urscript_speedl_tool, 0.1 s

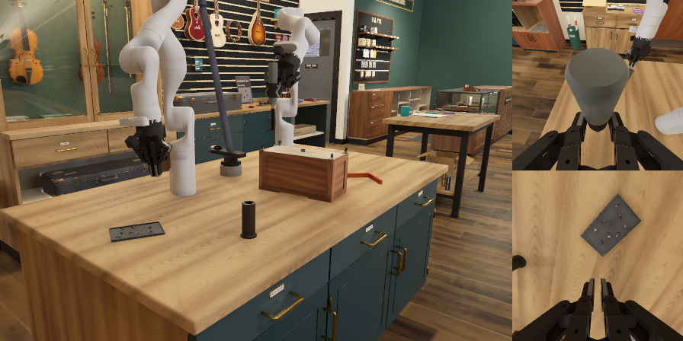R -297 283 1156, 7 100 5, -92 5 39, 9. L 61 62 1354, -40 65 -65, -85 1 53, 30. Camera 464, 0 24 97, 100 -1 0

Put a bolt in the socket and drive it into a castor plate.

speedl(in_tool([0.097, 0.078, 0.125, -0.17, 0.17, -0.22]), a=5) # right
rq_move(227) # right
speedl(in_tool([0.000, 0.000, 0.000, 0.00, 0.00, 0.00]), a=5) # left
rq_move(255) # left
